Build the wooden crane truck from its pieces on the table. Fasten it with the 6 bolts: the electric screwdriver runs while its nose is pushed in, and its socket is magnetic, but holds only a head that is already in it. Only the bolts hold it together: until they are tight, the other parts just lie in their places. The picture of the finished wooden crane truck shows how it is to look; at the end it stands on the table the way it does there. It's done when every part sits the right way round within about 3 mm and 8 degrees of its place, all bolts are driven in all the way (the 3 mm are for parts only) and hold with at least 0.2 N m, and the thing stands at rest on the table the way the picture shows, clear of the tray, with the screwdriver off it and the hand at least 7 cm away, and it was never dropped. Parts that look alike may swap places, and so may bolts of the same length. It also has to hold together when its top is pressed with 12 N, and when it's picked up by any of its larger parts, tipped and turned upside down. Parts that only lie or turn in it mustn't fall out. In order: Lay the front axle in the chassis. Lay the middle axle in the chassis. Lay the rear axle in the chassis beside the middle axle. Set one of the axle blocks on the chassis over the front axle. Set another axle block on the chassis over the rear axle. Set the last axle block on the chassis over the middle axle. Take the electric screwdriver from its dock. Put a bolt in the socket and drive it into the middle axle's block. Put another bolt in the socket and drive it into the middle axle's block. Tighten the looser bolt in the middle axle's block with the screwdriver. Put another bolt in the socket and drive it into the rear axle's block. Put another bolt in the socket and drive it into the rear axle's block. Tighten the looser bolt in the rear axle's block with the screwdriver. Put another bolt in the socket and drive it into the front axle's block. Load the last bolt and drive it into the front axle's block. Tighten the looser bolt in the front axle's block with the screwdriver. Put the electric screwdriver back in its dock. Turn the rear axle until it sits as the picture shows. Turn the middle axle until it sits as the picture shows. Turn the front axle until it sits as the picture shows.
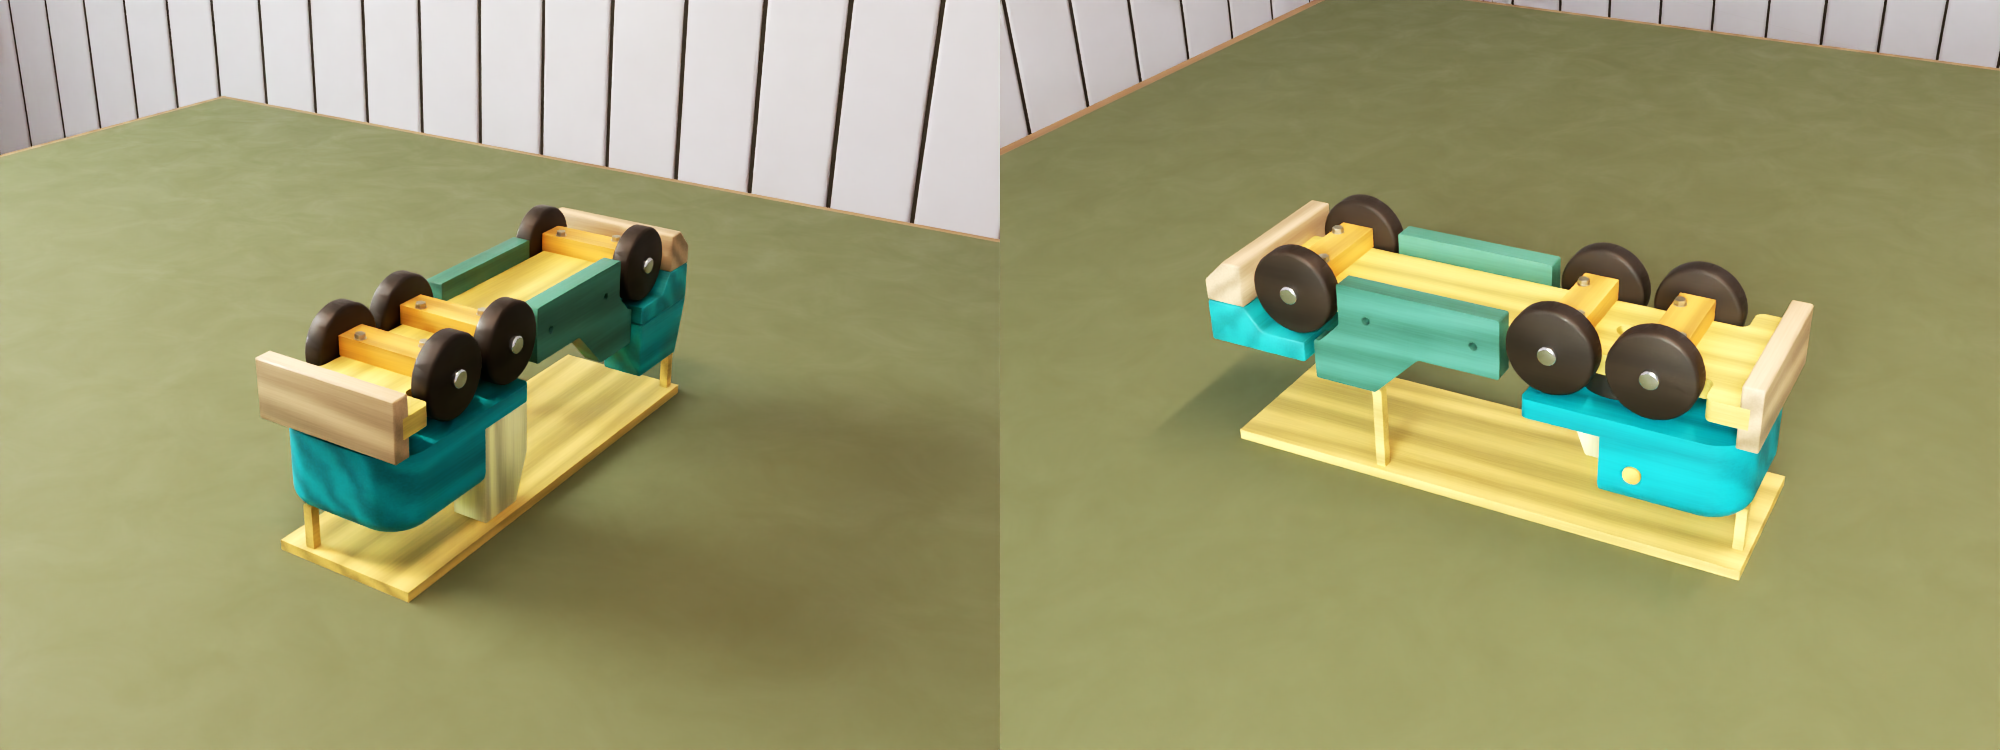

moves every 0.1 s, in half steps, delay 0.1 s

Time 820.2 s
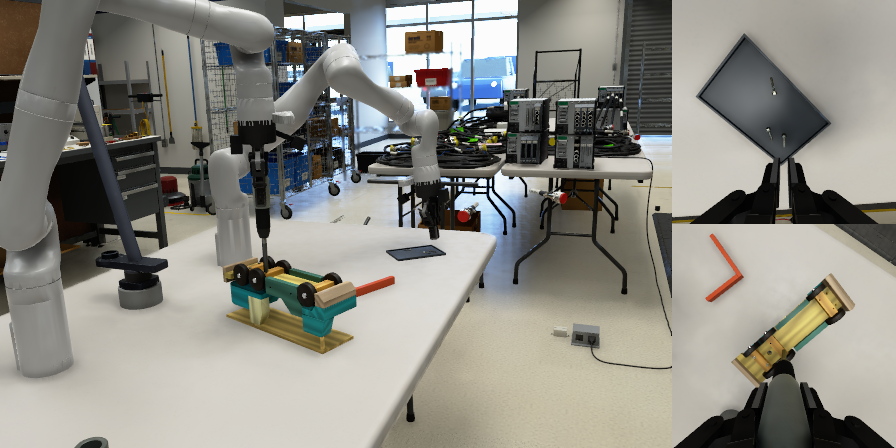C513 R460559551498600497507498400035e393456515 L565613669513599494547500588008e504494631

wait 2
R501502502
R501498502
R501492502
R499488503
R501484502
R501478502
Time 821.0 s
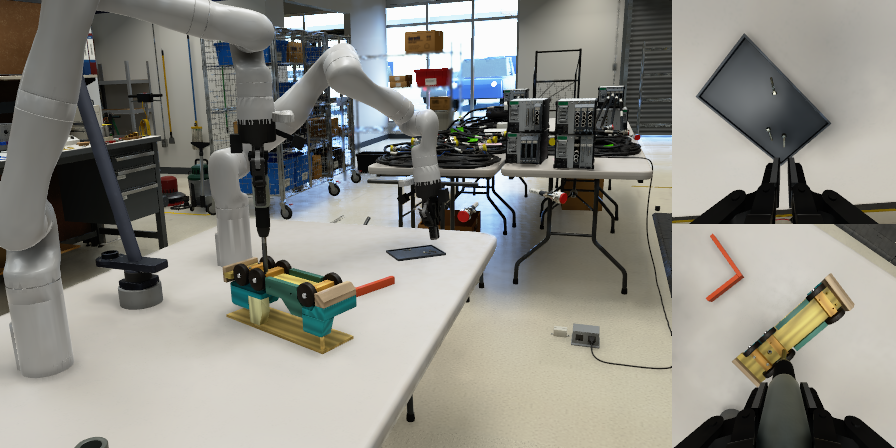C513 R460557551498600498508498400035e392456515 L565613669513599494547500588008e504494631

R502482499
R502484499
R500484500
R500484500
R501484502
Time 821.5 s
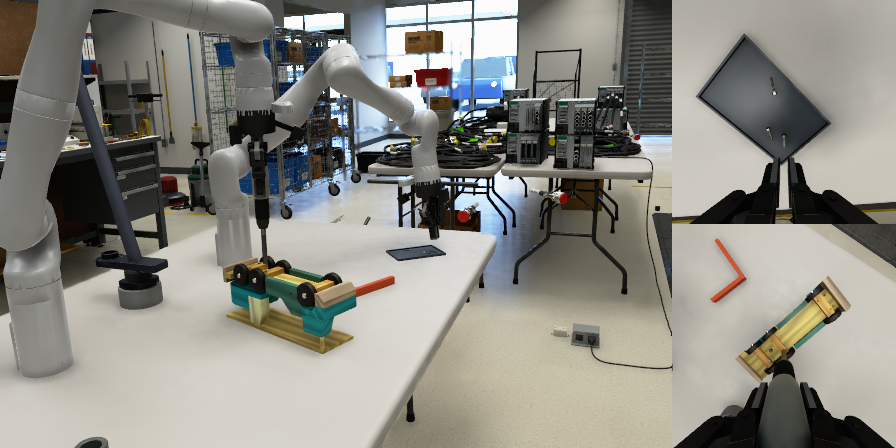C513 R460553551498600498507498400035e391455515 L565613669513599494547500588008e504494631

R501484502
R500486500
R500490500
R500496500
hold
